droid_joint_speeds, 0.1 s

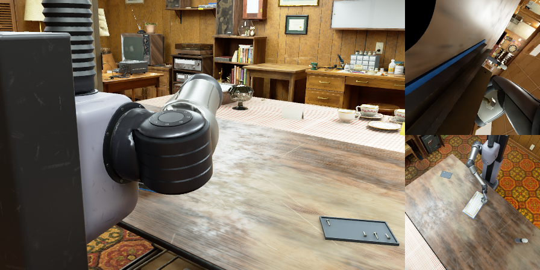R joints 100 -15 48 83 8 51 -128, 547 236 34, 93 -9 -35, 9 100 -2, 0, tips 15 34 90, 16 45 91, 6 37 59, -8 34 52. Torso joints 655. Base. Camera -374 -418 438, 86 42 -27, 44 -90 1

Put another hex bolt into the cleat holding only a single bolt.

[0.00, 0.00, 0.00, 0.00, 0.00, 0.00, 0.00, 1.00, 0.000, -0.029, 0.000, -0.010, 0.020, 0.000, 0.000, 0.000, 0.020, 0.000, 0.000, 0.014, 0.000, 0.000, 0.000, 0.00]
